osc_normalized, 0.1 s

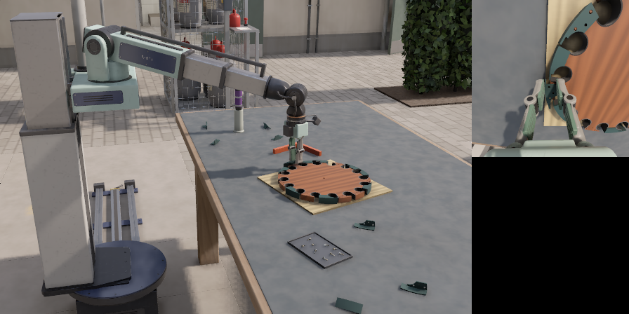R 676 -337 49, 2 -2 -100, 39 -92 3, 20. Base. Camera 107 -1971 728, 20 91 -37, 98 -21 -1

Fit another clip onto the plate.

[0.006, -0.013, -0.006, 0.000, 0.000, 0.000, 0.62, 0.000, 0.000, 0.000]
